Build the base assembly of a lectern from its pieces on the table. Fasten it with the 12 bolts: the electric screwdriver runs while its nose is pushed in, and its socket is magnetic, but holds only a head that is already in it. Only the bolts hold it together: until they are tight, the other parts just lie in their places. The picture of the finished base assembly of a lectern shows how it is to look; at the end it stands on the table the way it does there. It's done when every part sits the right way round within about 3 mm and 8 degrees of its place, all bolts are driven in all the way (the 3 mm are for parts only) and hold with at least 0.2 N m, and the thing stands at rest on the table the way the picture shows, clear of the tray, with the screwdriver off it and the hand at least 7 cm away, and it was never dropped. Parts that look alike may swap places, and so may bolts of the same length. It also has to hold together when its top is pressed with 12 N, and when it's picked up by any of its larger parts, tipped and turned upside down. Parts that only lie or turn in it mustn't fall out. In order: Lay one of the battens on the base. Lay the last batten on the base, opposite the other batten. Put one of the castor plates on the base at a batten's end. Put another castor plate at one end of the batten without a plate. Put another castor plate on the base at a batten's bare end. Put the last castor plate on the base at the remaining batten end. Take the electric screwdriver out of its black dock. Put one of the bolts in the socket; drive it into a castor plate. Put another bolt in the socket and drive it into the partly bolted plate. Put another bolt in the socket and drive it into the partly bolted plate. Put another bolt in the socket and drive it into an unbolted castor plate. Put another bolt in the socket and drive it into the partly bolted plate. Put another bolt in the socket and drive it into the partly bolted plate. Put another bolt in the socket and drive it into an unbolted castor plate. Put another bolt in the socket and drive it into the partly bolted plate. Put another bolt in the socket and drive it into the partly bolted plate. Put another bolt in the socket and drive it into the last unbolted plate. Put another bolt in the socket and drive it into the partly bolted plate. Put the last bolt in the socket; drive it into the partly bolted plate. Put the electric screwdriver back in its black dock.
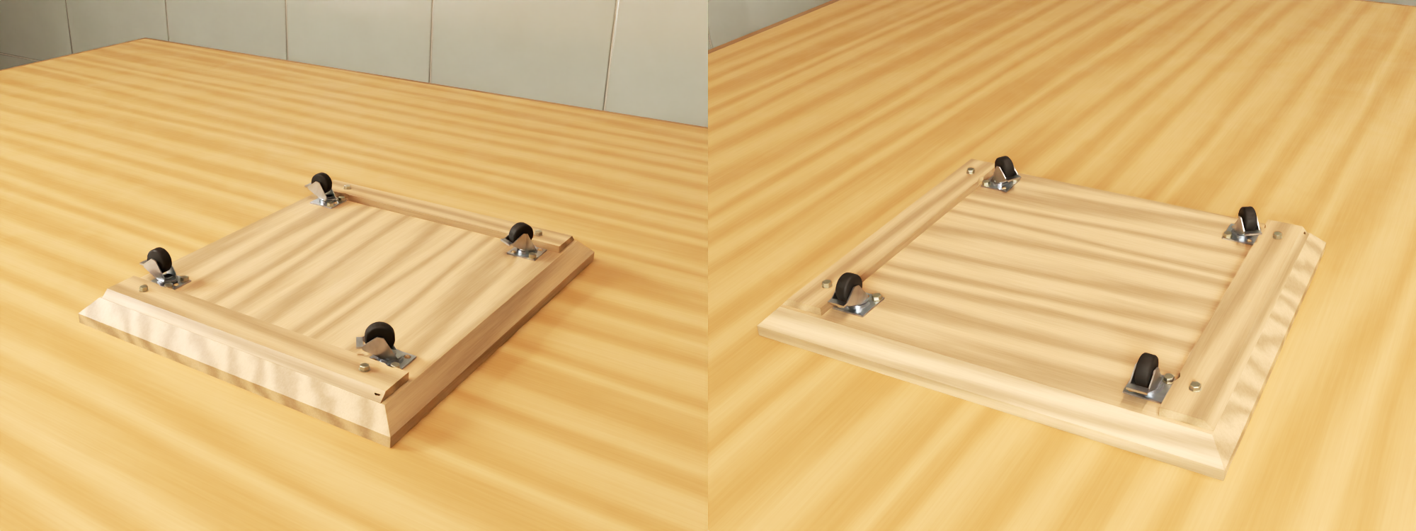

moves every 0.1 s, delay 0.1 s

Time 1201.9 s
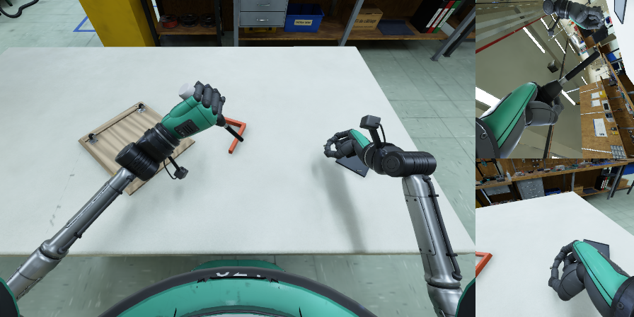C557 R559619334439575525547509588000t518541606i520553607m507545563r490543556l478542551e580597217 L489573343526488596414542528000t535436602i520462566m505463567r491467562l478468559e406593236 E500552

R481495496508484508500 L537495504503508491500m500491495
R480495496509483508500 L537495504502508491500
R479495496509483509500 L536496504502507492500
R477493496509484509500 L530500503501506494500
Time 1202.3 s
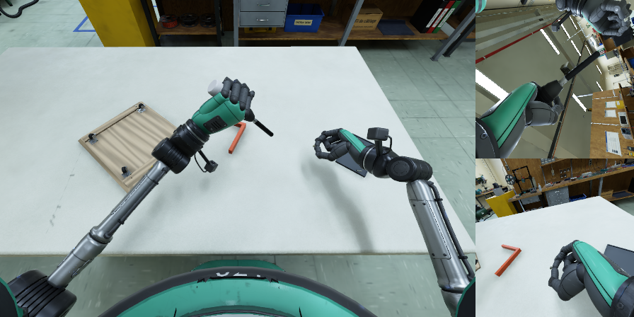C557 R550616332425564517523501597000t518541605i520553607m507545563r490543556l478542551e585595216 L505571345534480592424551539000t535436602i520462566m506463567r491467562l478468559e420599243 E500552

R477491497509485509500t501505497 L523504501501504497500i501492490
R481491498506488506500 L515507499500502499500
R485492499503493504500 L509507499
R489492499502497502500 L507507499r499491494
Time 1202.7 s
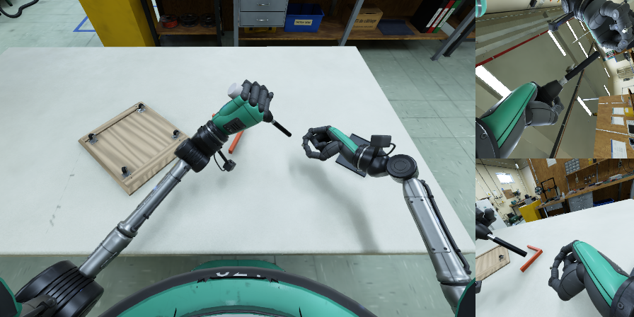C557 R541612331417556509506493600000t518541605i520553607m507545563r490543556l478542551e586595219 L512574345537478590427553543000t535436602i520462566m506463567r491467562l478468559e426600245 E500552

R492492500501499501500 L507507500
R494494500 L506506500
R496495500 L504503500
L502501500
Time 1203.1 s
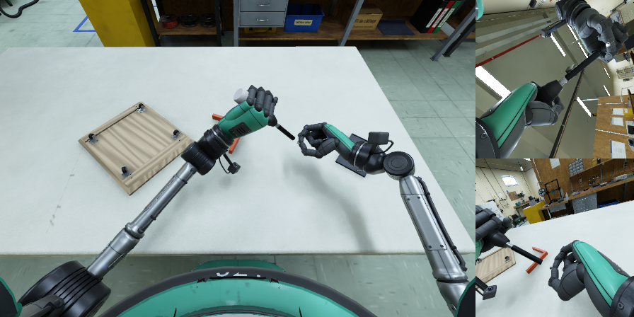C557 R538609331417555509505493600000t518541605i520553607m507545563r490543556l478542551e586595219 L515576345537478590427553543000t535436602i520462566m506463567r491467562l478468559e428601245 E500552

R499499500
hold
Li500492490
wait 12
Lm499492494
L500502500497497500500
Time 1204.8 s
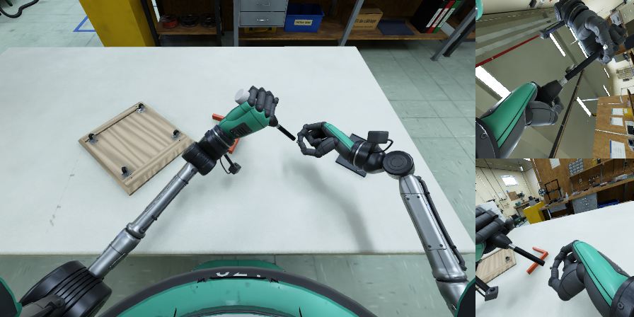C557 R538609331417555509505493600000t518541605i520553607m507545563r490543556l478542551e586595219 L515576345537478590427553543000t535436602i520462567m505463567r491467562l478468559e429601245 E500552

L500505501493493500500l499490489
L500508502490491500500
L501508502490491500500
R500499499 L502507501492493500500
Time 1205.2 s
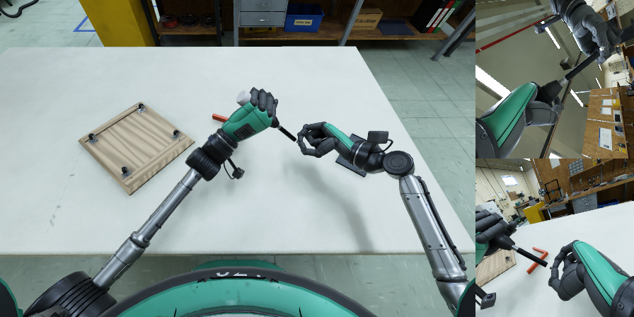C557 R538609331417555509505493600000t518541605i520553607m507545563r490543556l478542551e586595219 L515580346526489596423557528000t535436602i520462567m505463567r491467562l478468559e433602240 E500552

L502504499
L502502499499499500500m500492495
L502501500
L503500499503503500500
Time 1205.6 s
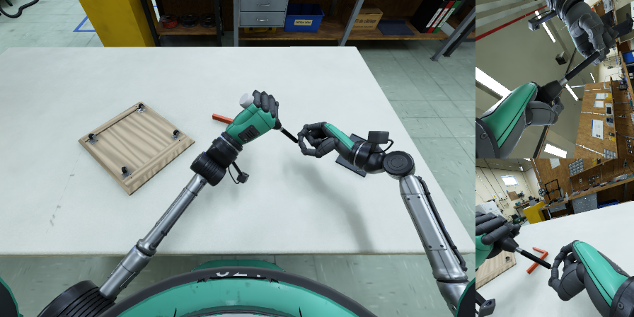C557 R538609331417555509505493600000t518541605i520553607m507545563r490543556l478542551e586595219 L516582346523492597422558523000t535436602i520462567m505463567r491467562l478468559e435603238 E500552

L505497498508508500500
L505495498512512500500
L505495498513513500500
L505495497513513500500
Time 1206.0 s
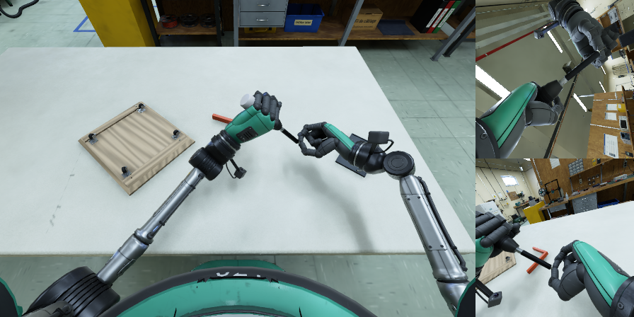C557 R538609331417555509506493600000t518541605i520553607m507545563r490543556l478542551e586595219 L518579345537477590427553544000t535436602i520462567m505463567r491467562l478468559e432601245 E500552

L505495497513513500500
L506496497513513500500l500490488
L506496496513514500500
L505496495513513500500m500492495
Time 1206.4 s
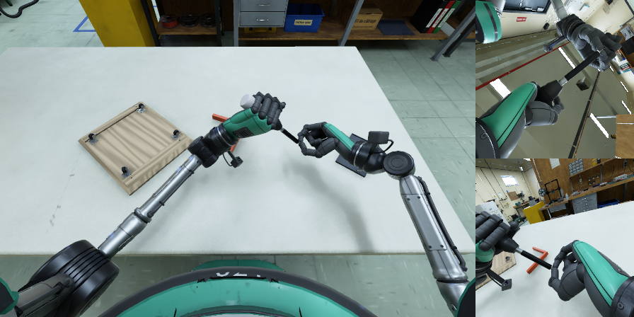C557 R538609331417555509506493600000t518541605i520553607m507545563r490543556l478542551e586595219 L521577343554461575438542567000t535436602i520462567m505463567r491467562l478468559e430598256 E500552

L505496495513513500500
L505495495513513500500
L505495495514513500500
L505496494514513500500r498491494
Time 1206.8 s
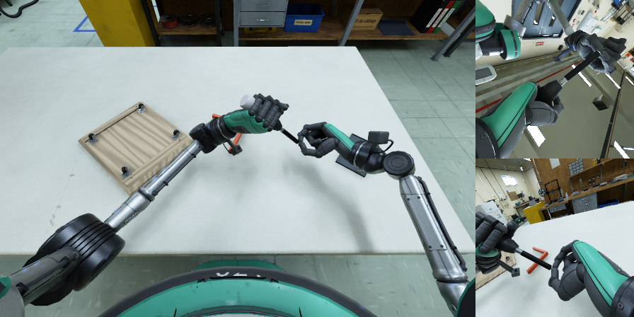C557 R538609331417555509506492600000t518541605i520553607m507545563r490543556l478542551e586595219 L523574340566447554453527584000t535436602i520462566m505463567r491467562l478468559e433593266 E500552

L505497493513513501500
L504497492513513501500
L503497492513513500500
L503497492513513500500
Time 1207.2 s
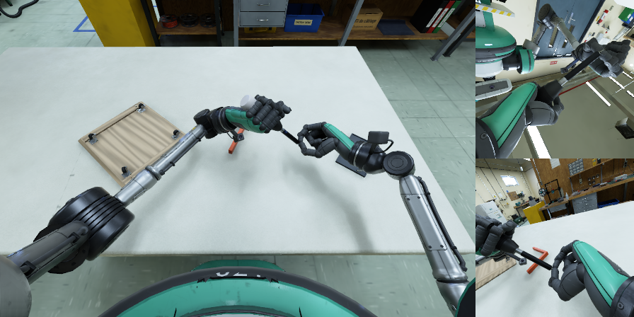C557 R538609331417555509505493600000t518540605i520553607m507545563r490543556l478542551e586595219 L524573336574439529471509595000t535436602i520462566m505463567r490467562l478468559e437587276 E500552

L504498492513513500500
L502498496506507500500r499491494
L501499502495497501500
L499500505488490500500
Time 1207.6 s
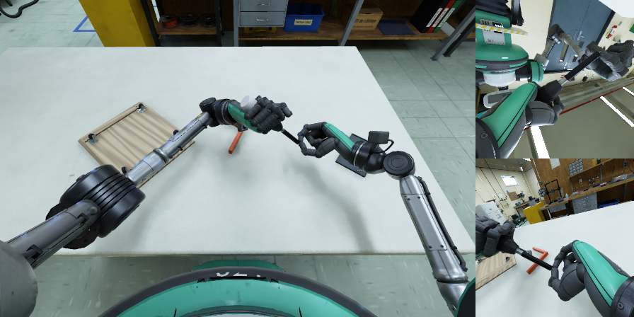C557 R538609331417555509505493600000t518540605i520553607m507545563r490543556l478542551e585595219 L525573334576438518478501598000t535436602i520462566m505463567r490467562l478468559e440584280 E500552

L498501506487487500500
L497502507486486500500
L497502507485486499500
L497502506486487499500r500491494
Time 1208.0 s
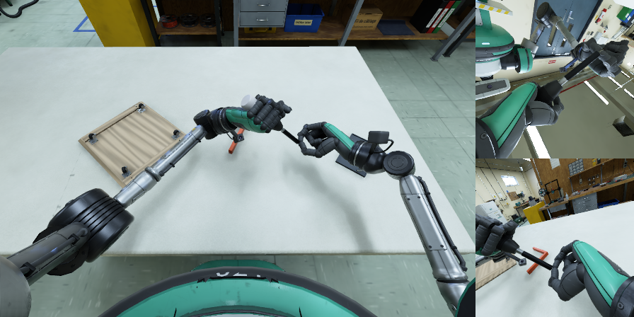C557 R538609331417555509505493600000t518540605i520553607m507545563r490543556l478542551e586595219 L524574338570444544460520589000t535436602i520462566m505463567r490467562l478468559e435591270 E500552

L497502506486487500500
L497503505486487500500
L496503505487487500500l500490489
L495504504487486500500
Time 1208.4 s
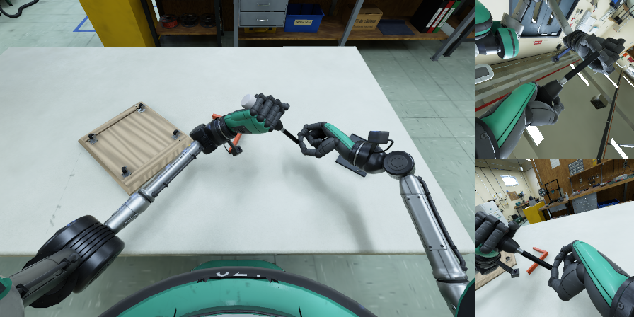C557 R538609331417555509505493600000t518540605i520553607m507545563r490543556l478542551e586595219 L522576342560455566444536575000t535436602i520462566m505463567r491467562l478468559e431596260 E500552

L496504504486486499500
L496504504486487499500m500492494
L496504503487487500500r498492493
L495504503487486500500
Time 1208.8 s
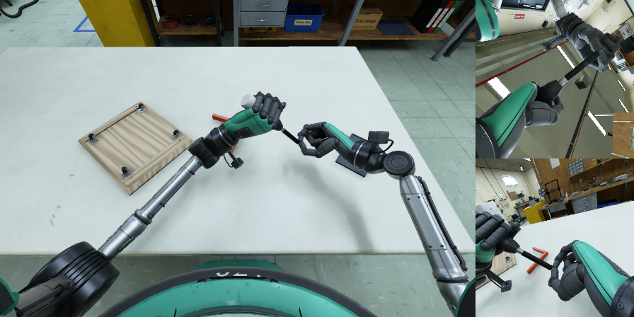C557 R538609331417555509505493600000t518540605i520553607m507545563r490543556l478542551e586595219 L519578344545470584431549554000t535436602i520462566m506463567r491467562l478468559e431600250 E500552

L495504503487486500500
L495504502487487500500
L495505502487487500500
L496504501490490500500i501493490
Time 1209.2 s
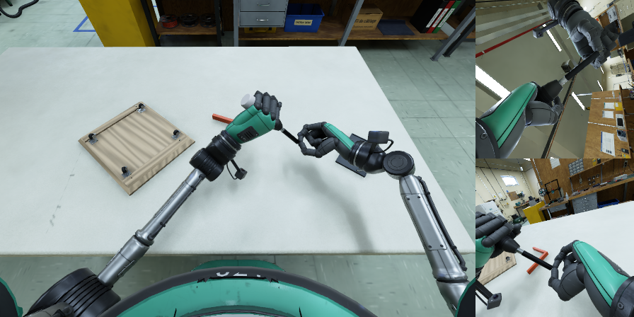C557 R538609331417555509505493600000t518540605i520553607m507545563r490543556l478542551e586595219 L517581346527488596423557529000t535436602i520462566m506463567r490467562l478468559e434602240 E500552

Lr499491494
L500500500499498500500
Lm500492495l499490489
hold
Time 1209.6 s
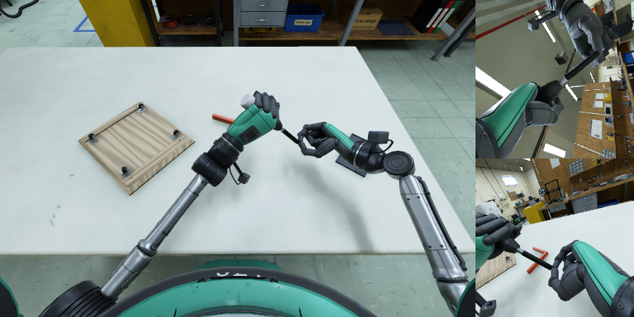C557 R538609331417555509506493600000t518540605i520553607m507545563r490543556l478542551e586595219 L516582346523493597422558523000t535436602i520462566m506463567r491467562l478468559e436603238 E500552

hold
Rt501505498i500496498
Rt501504498
Rt501503499i500497499
Rm500499501l500499501
Ri500498499m500499502r500499501
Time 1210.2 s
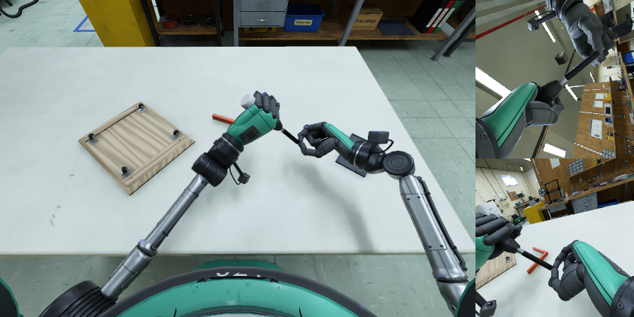C557 R538609331417555509505493600000t518540606i519553608m507544564r490543557l478541552e586595219 L516582346523492597422558523000t535436602i520462566m506463567r491467562l478468559e436603238 E500552

Rt501502499l501499502
Rm500500502r500499502
Rm500500502
Rr500500502l500500501 Li500492490
Rm500500502 L499498499
hold
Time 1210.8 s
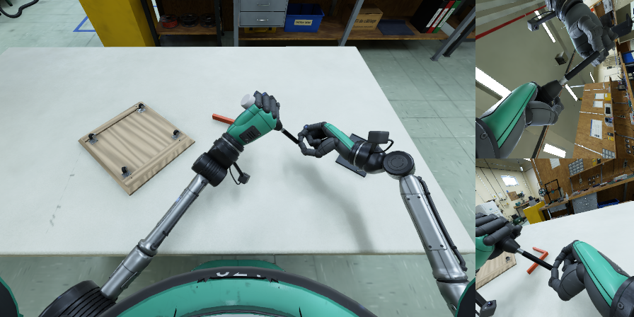C557 R538609331417555509505493600000t518540606i519553608m507544566r490542559l479541554e586595219 L516582346523492597422558523000t535436602i520462566m506463567r491467562l478468559e435603238 E500552

Rr500499501l500499501 L498497500
L496495500
L496493500503503500500l500490489
R500500500 L497492499507507500500
